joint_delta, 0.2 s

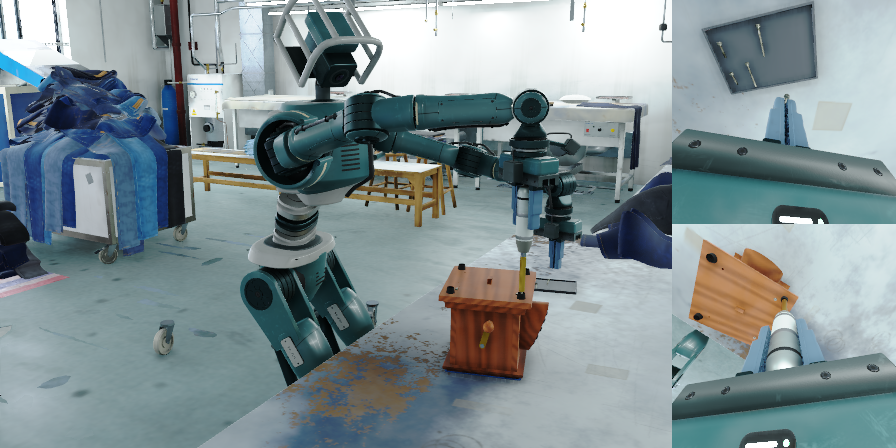R joints 112 32 -116 47 -67 93 -39, 603 -338 315, 1 1 -100, 77 -64 0, 31. L joints 71 22 -75 55 -109 86 103, 596 188 81, 0 0 -100, 95 -32 0, 2. Torso joints 389. Base. Camera 816 -1626 623, -41 88 -24, 91 42 -2

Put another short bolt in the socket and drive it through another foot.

R491496497495497495498469 L513487486524510508344503 B500500500
